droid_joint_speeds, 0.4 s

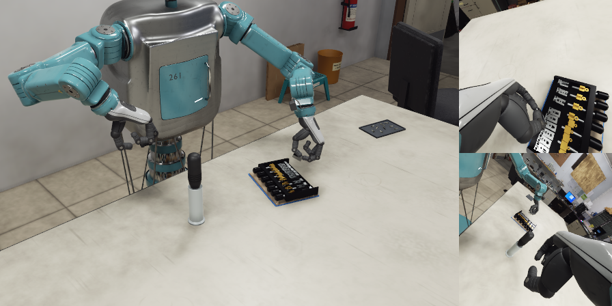R joints 84 70 -55 81 113 -89 -57, 495 -406 268, 0 0 -100, 34 94 0, 7, tips 18 31 107, 18 63 108, 6 44 74. L joints 62 31 -58 93 46 -86 92, 554 127 69, -18 -45 -87, -76 -50 41, 0, tips 18 -38 106, 19 -55 107, 6 -45 63. Torso joints 259. Base. Camera 1410 -925 823, -66 58 -48, 66 75 0

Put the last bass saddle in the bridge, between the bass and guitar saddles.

[-0.01, 0.00, 0.00, 0.00, 0.00, 0.01, 0.00, 0.93, 0.000, 0.000, 0.000, 0.000, 0.000, 0.000, 0.000, 0.000, 0.000, -0.09, -0.38, 0.02, -0.28, -0.44, -0.26, 1.17, 1.00, 0.000, 0.000, 0.000, 0.000, 0.000, 0.000, 0.000, 0.000, 0.000, 0.002, 0.000, 0.000, 0.000]
